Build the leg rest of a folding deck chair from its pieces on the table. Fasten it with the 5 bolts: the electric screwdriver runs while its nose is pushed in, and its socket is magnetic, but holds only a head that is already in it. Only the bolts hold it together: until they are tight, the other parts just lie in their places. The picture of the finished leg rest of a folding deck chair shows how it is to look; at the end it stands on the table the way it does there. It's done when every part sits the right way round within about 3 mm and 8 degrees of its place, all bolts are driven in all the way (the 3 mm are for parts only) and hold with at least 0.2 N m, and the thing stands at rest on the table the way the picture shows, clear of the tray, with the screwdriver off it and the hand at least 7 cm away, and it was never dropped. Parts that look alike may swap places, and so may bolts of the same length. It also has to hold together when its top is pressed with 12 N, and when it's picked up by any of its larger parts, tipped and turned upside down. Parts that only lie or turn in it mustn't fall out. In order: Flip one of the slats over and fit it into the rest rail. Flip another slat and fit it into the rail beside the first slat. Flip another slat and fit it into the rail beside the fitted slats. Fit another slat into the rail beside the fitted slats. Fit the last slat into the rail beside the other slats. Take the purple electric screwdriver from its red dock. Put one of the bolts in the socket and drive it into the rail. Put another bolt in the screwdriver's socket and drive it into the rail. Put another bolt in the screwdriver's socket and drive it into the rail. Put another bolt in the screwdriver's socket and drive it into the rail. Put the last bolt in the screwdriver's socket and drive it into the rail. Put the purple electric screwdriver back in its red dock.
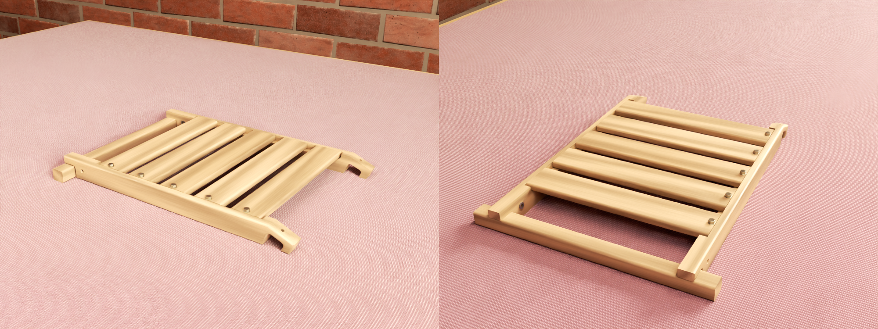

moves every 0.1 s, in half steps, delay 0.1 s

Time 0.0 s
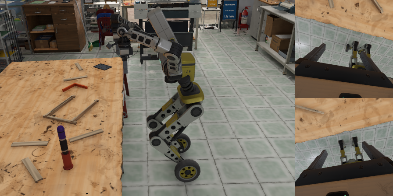C528 R447647697500600499493501600110e471625757 L466644608500600500492500600110e532617600

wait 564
R500502500e495494507 L500502500e503494496
hold
Re491486511 Le505486489
Re488482514 Le506482485
Re488478516 Le506478485
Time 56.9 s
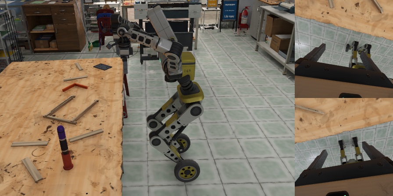C528 R446647697500600499493501600110e469622759 L466644608500600500492500600110e533614598

Re488480514 Le506478485
Re488478514 Le506476485
Re488476514 Le504476485
Re490476513 Le504476485
Re490476513 Le504474485
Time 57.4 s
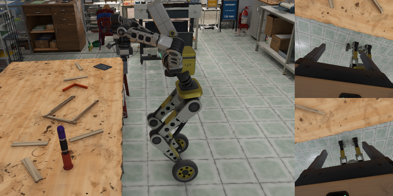C528 R447647697500600499493501600110e467617762 L466644608500600500492500600110e534609595

Re489476511 Le504474485
Re491476509 Le502476488
Re491478509 Le502478488
hold
Re495484505 Le501484492
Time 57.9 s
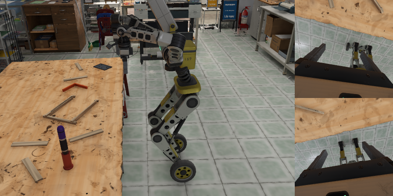C528 R447647697500600499493501600110e464611765 L466644608500600500492500600110e535602591

R500498500 L500498500
Re495484505 Le501484494
hold
hold
hold
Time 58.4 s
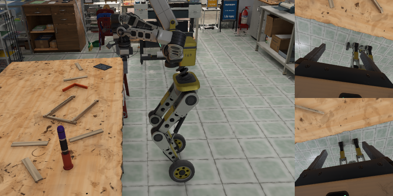C528 R447647697500600499493501600110e463607766 L466644608500600500492500600110e535599590

hold
hold
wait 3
L500500498
L503500494500498500500
L507500489500494502500
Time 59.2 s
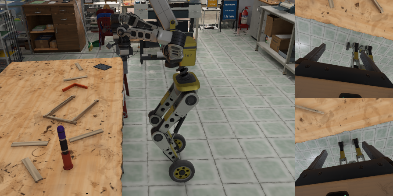C528 R447647697500600499493501600110e463608766 L466644608500600500492500600110e535599590

L508500485501492504500
L512502480503492504500e521510489
L513504476503490504500
L515506474503488506500
L517510474503486506500e528532486
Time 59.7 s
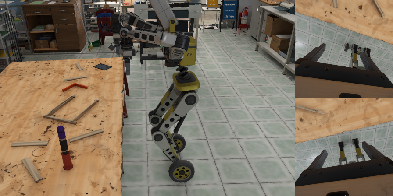C528 R447647697500600499493501600110e463607766 L469645603496600501484498599110e539602587

L517512474505486505500
L515514476507486505500
L513520478507486507500e524542483
L510524483507486507500
L505526489507488507500e512550484
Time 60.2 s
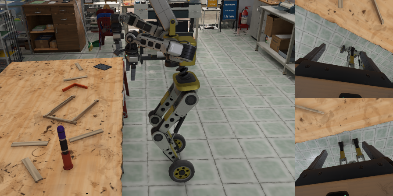C528 R447647697500600499493501600110e463607766 L473649596489599506471491595110e547613583

L499528496507490505500e502558484
L492526503507492505500e494558487
L487526512507496505500e486556488
L482524518505498505500e480554488
L473518524503500508500e471550492
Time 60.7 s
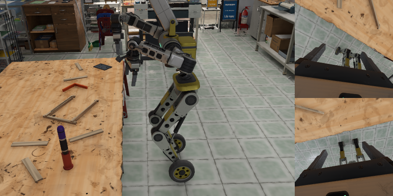C528 R447647697500600499493501600110e463607766 L471656597483598512465483592110e547628579

L470516530501502508500
L467510537501504508500e457540496
L463502541499506508500e451528498
Re500500500 L461496543495508509500e448518501
L461492543493508509500
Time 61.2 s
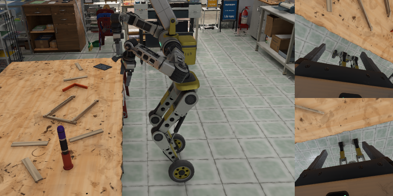C528 R447647697500600499493501600110e463606766 L462659607476596513470480593110e536639577

L460478550489508511500e436504506
L458470552487508512500e437488508
L468476545487508510500e449486509
Re500506500 L473478538487508510500e457486510
L476476535487506512500e461482511
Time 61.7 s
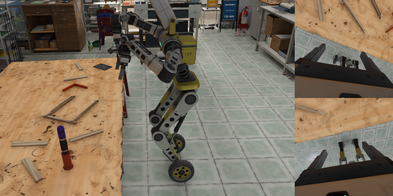C528 R447647697500600499493501600110e463607766 L452654619468595504479489597110e520639580

L480474531487504510500e465482511
Re502502500 L484476528489504510500
L485482524489504510500e477480509
Re502504498 L488482518491504507500
L492482515493502505500e491476505
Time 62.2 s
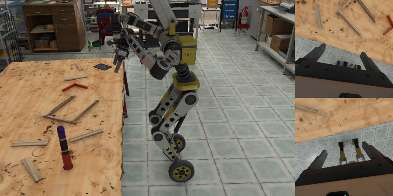C528 R446647697500600499493501600110e463607766 L448648626461592496483497598110e512635582

L493490511494500503500
L495490507
L500498502498502502500
L500500500
L500502500500500500500
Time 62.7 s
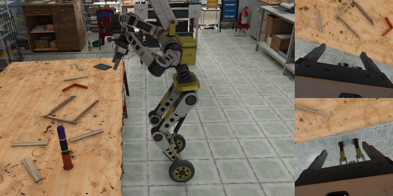C528 R447647697500600499493501600110e463607766 L447646628458590493484500599110e510632584

hold
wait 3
R500500502
R499502510500500502500
R497502523501500504500
R493504541499502506500
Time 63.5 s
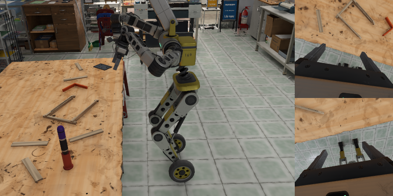C528 R447647698499600499493501600110e463607767 L447646628458591493484500599110e510632583

R491508558499502510500
R490510578500502512500
R490512594500504514500
R488514605500504516500e529510601
R486516607500504518500
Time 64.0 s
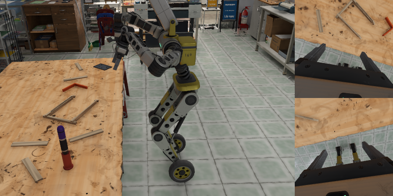C528 R444650719488599499495501600110e468610791 L447646628458591493484500599110e510632583

R486512605500504518500
R486512607500504516500 L500500500
R484510607500504516500
R482512607500504518500
R483510603500504518500
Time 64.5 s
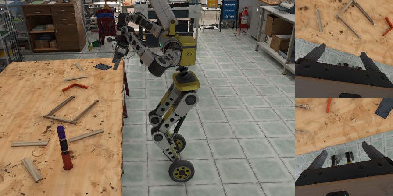C528 R440653748471596499499501600110e482619816 L447646628458591493484500599110e510632583

R489508596500502516500e571530563
R491508582502502514500
R491510568501502510500
R492508549501502506500
R494504531501502506500
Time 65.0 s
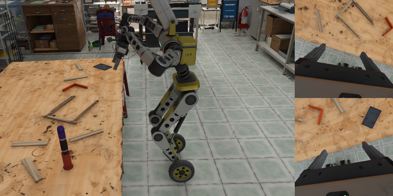C528 R437656769460592500501501600110e496625827 L447646628458591493484500599110e510632583

R498500514
hold
R500500500
hold
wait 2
R500500502 L498500502 B500500496
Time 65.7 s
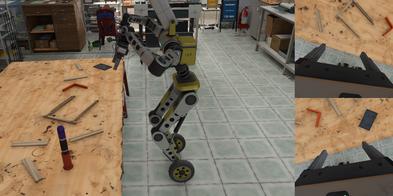C528 R436656773457590500501500600110e499627829 L447646628458591493484500599110e510632583

R505500509500502500500 L493500507500502500500 B500500487
R513500521500506500500 L486500518500506500500 B500500476
R518500530498508500500 L480500529500508500500 B500500465
R523500533498508500500 L476500535500508500500 B500500455
R525500533500508500500 L478500535500508500500 B500500447
